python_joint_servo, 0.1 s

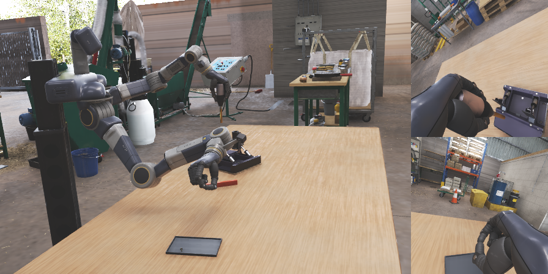R joints 44 49 -26 65 -54 -113 102, 392 -636 149, -12 -60 -79, -77 -45 45, 0, tips 18 41 105, 19 54 108, 7 44 68, -10 42 61, -22 41 54. L joints 13 103 -67 61 67 -87 36, 630 41 323, 0 2 -100, -99 17 1, 22, tips 14 -26 124, 23 -63 126, 6 -63 125, -10 -43 56, -21 -42 51. Torso joints 485. Base. Camera 159 -1711 580, 21 95 -23, 97 -23 -6
right.servo_j([0.768, 0.861, -0.446, 1.138, -0.949, -1.967, 1.784])
right.gripper.move(0.000)
right.move_thumb(0.018, 0.041, 0.105)
right.move_index(0.019, 0.054, 0.108)
right.move_middle(0.007, 0.044, 0.068)
right.move_ring(-0.010, 0.042, 0.061)
right.move_little(-0.022, 0.041, 0.054)
left.servo_j([0.233, 1.791, -1.176, 1.070, 1.174, -1.517, 0.623])
left.gripper.move(0.022)
left.move_thumb(0.014, -0.026, 0.124)
left.move_index(0.023, -0.063, 0.126)
left.move_middle(0.006, -0.063, 0.125)
left.move_ring(-0.010, -0.043, 0.056)
left.move_little(-0.021, -0.042, 0.051)
torso.move(0.485)
base.move(0.000, 0.000, 0.000)

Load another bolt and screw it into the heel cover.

right.servo_j([0.660, 0.768, -0.417, 1.265, -1.147, -1.882, 1.637])
right.move_thumb(0.018, 0.042, 0.104)
right.move_index(0.019, 0.053, 0.107)
right.move_ring(-0.010, 0.042, 0.060)
right.move_little(-0.021, 0.041, 0.054)
left.servo_j([0.233, 1.793, -1.175, 1.071, 1.175, -1.519, 0.624])
left.gripper.move(0.007)
left.move_thumb(0.016, -0.047, 0.118)
left.move_index(0.022, -0.053, 0.122)
left.move_middle(0.006, -0.052, 0.120)
left.move_little(-0.021, -0.041, 0.051)
